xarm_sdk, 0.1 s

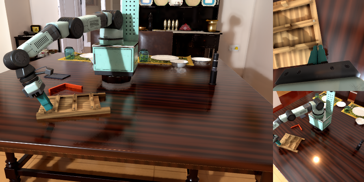R 606 -163 48, -15 39 -91, 94 35 0, 6. Camera 1436 313 429, -94 -12 -33, -13 99 1
arm.set_servo_cartesian([605.7, -162.8, 47.9, -180.0, -25.0, 110.7])
arm.set_gripper_position(56)

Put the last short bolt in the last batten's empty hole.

arm.set_servo_cartesian([604.0, -159.5, 46.7, -180.0, -24.9, 110.7])
arm.set_gripper_position(2)
